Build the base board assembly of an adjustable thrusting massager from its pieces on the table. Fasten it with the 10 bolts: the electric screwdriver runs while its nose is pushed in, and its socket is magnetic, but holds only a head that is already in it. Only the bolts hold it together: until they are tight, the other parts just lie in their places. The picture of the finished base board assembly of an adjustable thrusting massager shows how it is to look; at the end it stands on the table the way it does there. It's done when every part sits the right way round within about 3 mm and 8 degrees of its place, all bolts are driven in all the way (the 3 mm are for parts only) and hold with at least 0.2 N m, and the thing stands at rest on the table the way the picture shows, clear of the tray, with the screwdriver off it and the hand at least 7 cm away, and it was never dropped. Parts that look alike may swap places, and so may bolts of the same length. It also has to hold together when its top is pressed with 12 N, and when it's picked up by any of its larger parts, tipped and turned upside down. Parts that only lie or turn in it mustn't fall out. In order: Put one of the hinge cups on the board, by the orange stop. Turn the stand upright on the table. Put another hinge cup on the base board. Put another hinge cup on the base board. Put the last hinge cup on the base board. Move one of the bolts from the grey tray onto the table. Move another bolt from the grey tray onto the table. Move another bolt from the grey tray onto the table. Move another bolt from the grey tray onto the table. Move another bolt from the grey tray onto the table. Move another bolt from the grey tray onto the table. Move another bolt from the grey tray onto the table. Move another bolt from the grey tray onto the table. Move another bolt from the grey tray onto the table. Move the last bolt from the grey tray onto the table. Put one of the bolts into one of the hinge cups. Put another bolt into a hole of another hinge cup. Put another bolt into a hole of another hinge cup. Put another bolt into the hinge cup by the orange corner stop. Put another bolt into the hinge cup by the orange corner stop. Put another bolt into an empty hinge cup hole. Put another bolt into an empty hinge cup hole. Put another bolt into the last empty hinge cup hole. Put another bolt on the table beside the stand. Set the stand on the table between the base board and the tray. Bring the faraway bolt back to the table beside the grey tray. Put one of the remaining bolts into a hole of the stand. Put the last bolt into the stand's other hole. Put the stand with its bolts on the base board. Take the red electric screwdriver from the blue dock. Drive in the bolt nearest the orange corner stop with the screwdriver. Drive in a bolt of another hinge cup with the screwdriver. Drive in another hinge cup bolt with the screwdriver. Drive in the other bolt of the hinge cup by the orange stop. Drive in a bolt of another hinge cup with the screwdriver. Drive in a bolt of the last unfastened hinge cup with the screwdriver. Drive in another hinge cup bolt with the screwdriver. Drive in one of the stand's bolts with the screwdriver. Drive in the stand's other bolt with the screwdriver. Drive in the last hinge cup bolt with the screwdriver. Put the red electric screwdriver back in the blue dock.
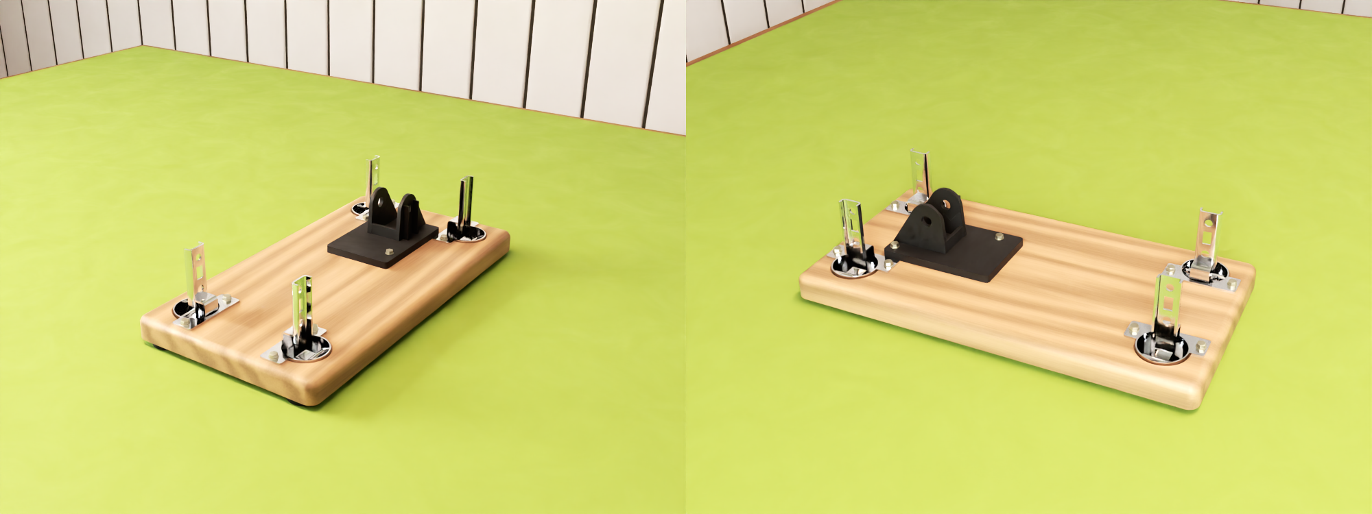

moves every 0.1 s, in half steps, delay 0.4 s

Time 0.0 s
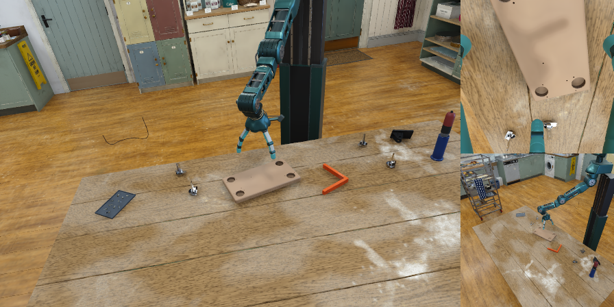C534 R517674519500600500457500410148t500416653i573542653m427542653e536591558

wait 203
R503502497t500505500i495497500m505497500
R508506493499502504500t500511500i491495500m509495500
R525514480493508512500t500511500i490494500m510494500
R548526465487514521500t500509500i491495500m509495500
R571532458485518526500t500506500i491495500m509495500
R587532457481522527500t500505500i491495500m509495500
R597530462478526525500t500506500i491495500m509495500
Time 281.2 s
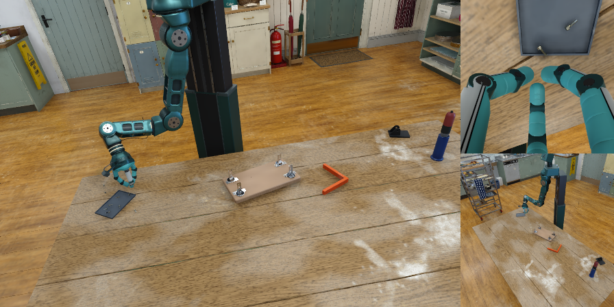C534 R376700512500600500443500582011t500486653i512507653m488507652e426649554

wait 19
R500498500499498502500
R500496500496494507500
R499492498492482515500
R499486496487468525500
R499486496486456531500
R496490495490448535500
R494494494494444535500
R493496492496442535500
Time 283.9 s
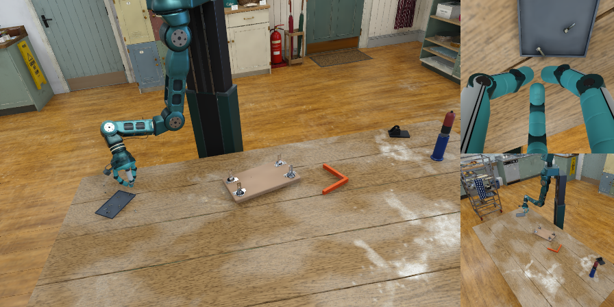C534 R376700512494600496438499579011t500486653i512507653m488507652e428650555

R493496492502442535500
R493498492507444536500
R493498492511444536500
R493498492514444538500
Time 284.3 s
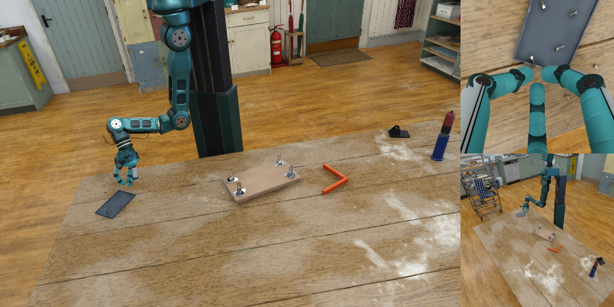C534 R374697510473595482415486551011t500486653i512507653m488507652e433651557

R494500494515446537500
R493500492517448537500
R493498490522448537500
R493500492526448536500
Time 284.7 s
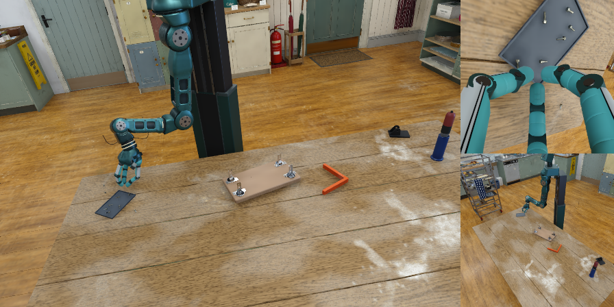C534 R372696508459586471409460511011t500486653i512507653m488507652e437652558

R493500492527450536500
R493500490527450536500
R493500490529450535500
R491502492534452536500
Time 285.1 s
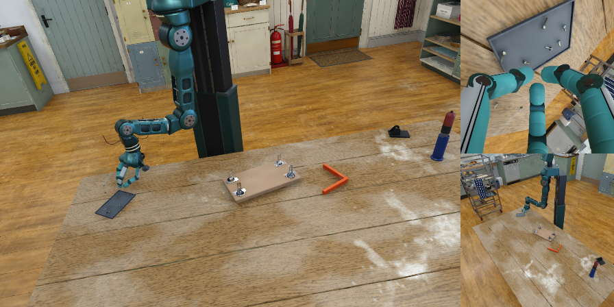C534 R370696506449578463428438469011t500486653i512507653m488507652e440652559

R491502492535454533500
R493502490537454533500
R493502490538454530500
R493502492538454528500
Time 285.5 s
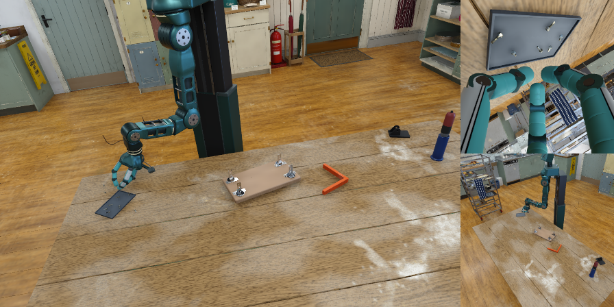C534 R368696504444572458464434434011t500486653i512507653m488507652e443652560

R491502492540454528500
R491502490542454527500
R490502488540452523500
R490502488542452521500
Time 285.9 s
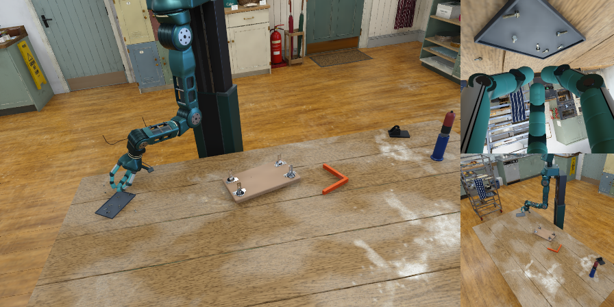C534 R367696502442570458507452412011t500486653i512507653m488507652e444652561

R491504490544452520500
R491504490543452518500
R491504492542450514500
R491504492541450513500
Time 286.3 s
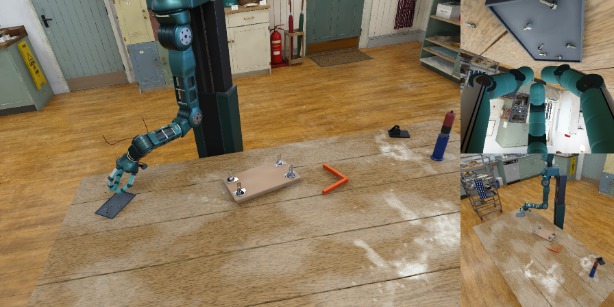C534 R365696500444572459546485412011t500486653i512507653m488507652e445652561

R491504492541450511500
R491504490542448508500
R491506490541446504500
R491508490540446500500
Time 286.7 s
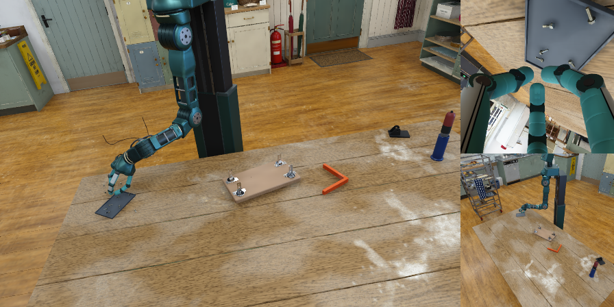C534 R363697498449578463575519436011t500486653i512507653m488507652e445652561

R491508490539446497500
R489508491538448495500
R489510493536452489500
R491512492531458484500
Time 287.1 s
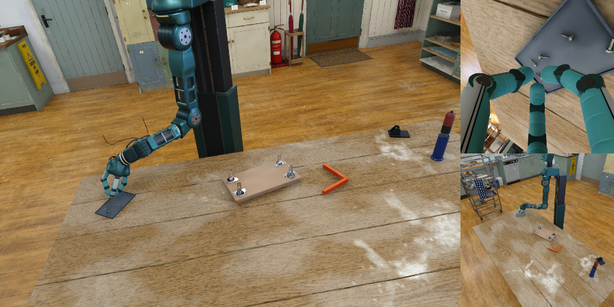C534 R361699496457586471590538479011t500486653i512507653m488507652e444652560

R494512494523468487500
R497514497515480489500
R499512498508490493500
R500508500
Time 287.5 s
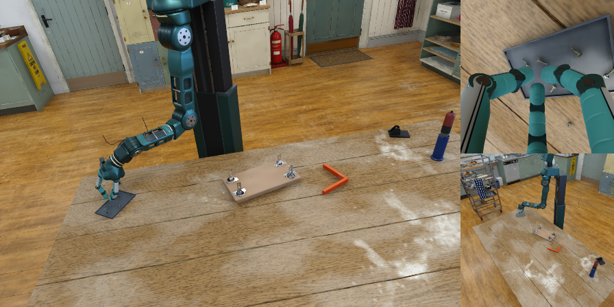C534 R359701494471594482591533524011t500486653i512507653m488507652e439652555

R501504502
hold
hold
hold
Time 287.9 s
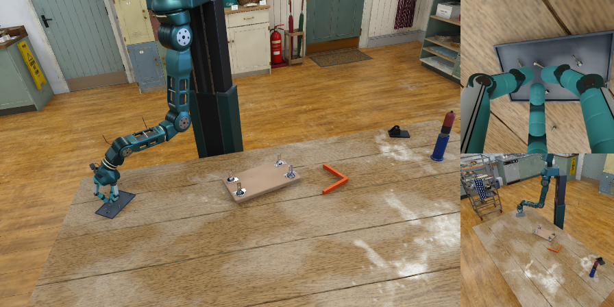C534 R359704493481598491588521543011t500486653i512507653m488507652e433651551

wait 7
R496504499
R489512499500502500500
R487514498500504500500
R487514498500504500500
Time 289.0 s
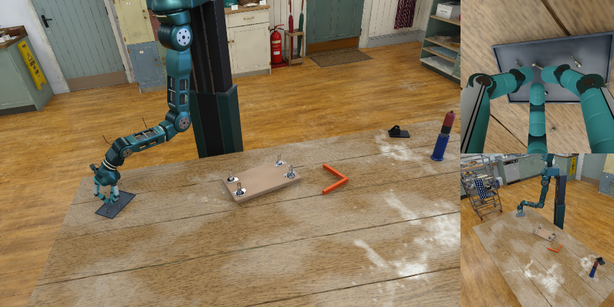C534 R359705493481598491588521543011t500486653i512507653m488507652e434651551

R491514498
R498512499
R500508500
R500504500t500502500i498499500m501499500
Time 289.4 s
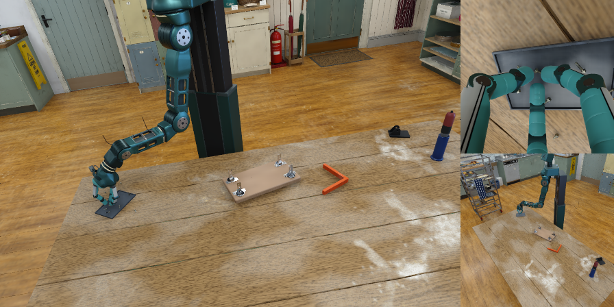C534 R357707493481598491589521542011t500486653i512507653m488507652e432650550

R500504500t500505500i495497500m504498500
Rt500505500
Rt500505500i496498500m504498500
Rt500505500i496498500m504498500
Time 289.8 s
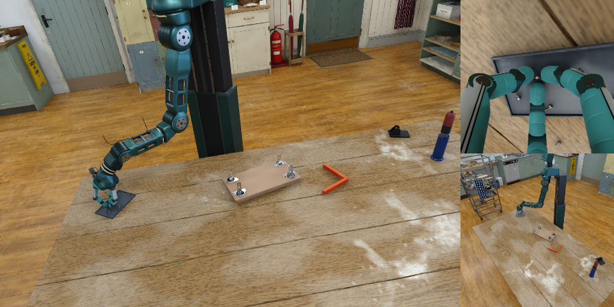C534 R356709493481598491589521541011t500486653i512507653m488507652e431650549

Rm504498500
Rt500503498i497499498m502499498
Rt500506496i493496495m506496495
hold
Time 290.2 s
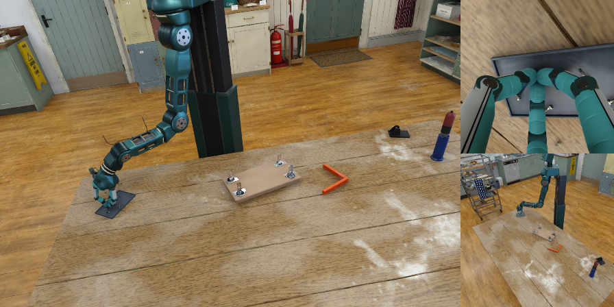C534 R356709493481598491589521541001t500492653i507504652m492505652e431650549

Rt500505498m506497497
hold
R501500502
R501498502
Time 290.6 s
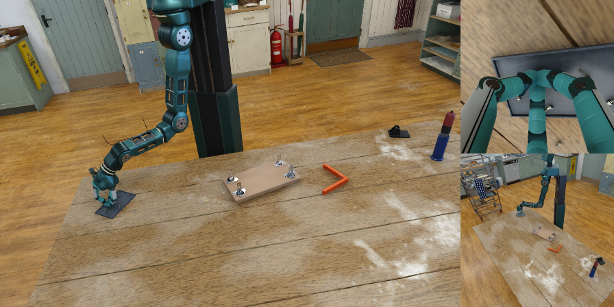C534 R356709493481598491589521541000t500495652i504502651m494503651e431650549

R500490500
R502482499t500506497i493496497m506496497
R511472501t500507496i492496496m507496496
R522468504t500508496i491495495m508495495
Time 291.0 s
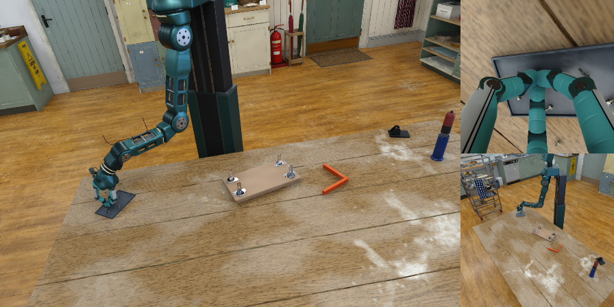C534 R356709493481598491589521541000t500494652i505503651m495503651e431650549

R520476504i490494494m509495494
Rt500509495i489494493m510494494
Rt500510494i488493492m511493493
Rt500511494i487493492m512493492
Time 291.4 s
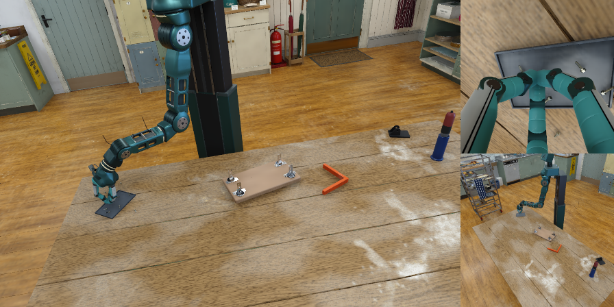C534 R357705493481598491589521541000t500494652i505503652m495503651e432650550

Rt500511493i486492490m513492491
Rt500512493i485491490m514492490
Rm515492490
hold
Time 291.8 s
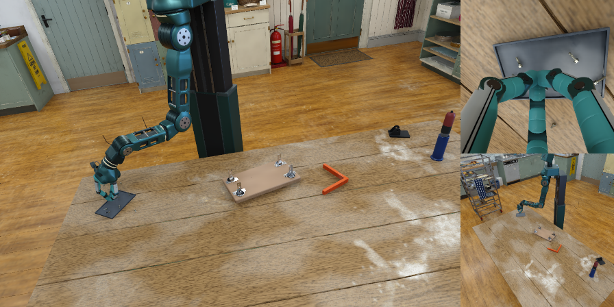C534 R359703494481598491589521541000t500495652i504503652m495503651e434651551

hold
hold
hold
hold
hold
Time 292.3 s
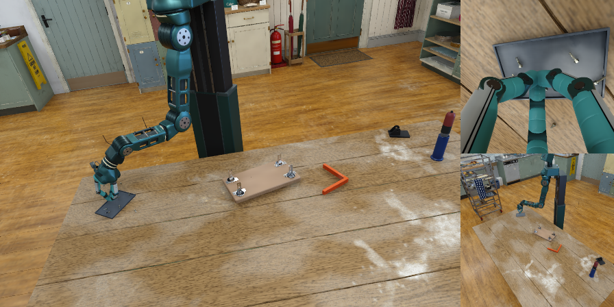C534 R359703494481598491589521541000t500495652i504502652m495503651e434651551

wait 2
R502500499499502498500
R505498496501506496500
R512496490501512489500
R522496483499518484500
R530494476499530477500
R536494473500540473500
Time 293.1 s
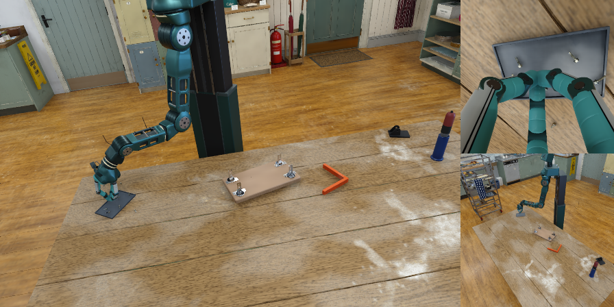C534 R359703494482598491589520540000t500495652i504502652m495503651e434651551

R538496468502548472500
R540500465503556476500
R536504462505564482500
R534512460509570489500
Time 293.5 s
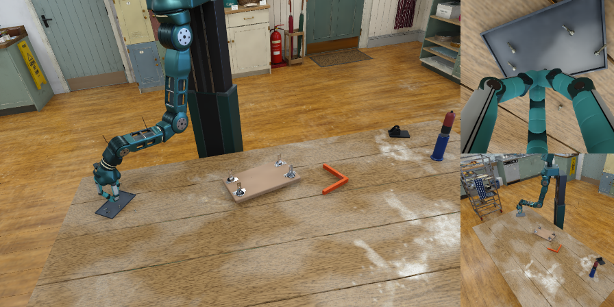C534 R365702490494600493597507523000t500495652i504502652m495503651e431650547

R526516463510570499500
R518516469510564505500
R511514480509550508500
R507512488507534508500
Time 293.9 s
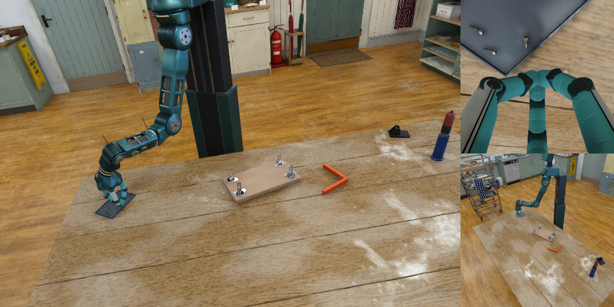C534 R374702482508600495597491479000t500495652i504502651m495503651e426646536

R504512493502518508500
R501512498501506504500
R500512500
R500512500
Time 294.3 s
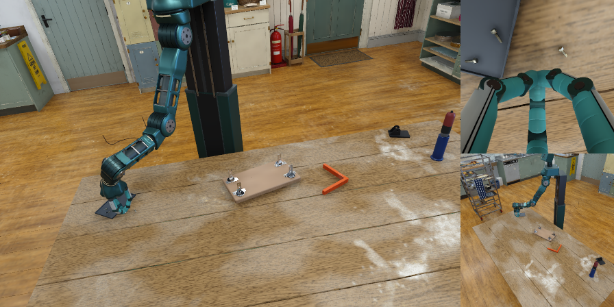C534 R377706477502600499580498440000t500495652i504502651m495503651e423639524

R502508499
R499504498
R500502500
hold
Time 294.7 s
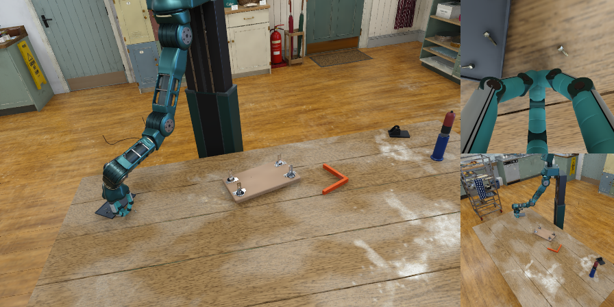C534 R378709476500600500576500436000t500495652i504502651m495503651e423638521

Rt500507495i490494493m509495493
Rt500498498i500500498m500500498
Rt500492501i507504501m494504501
Rt500492501i508504501m493504502
hold
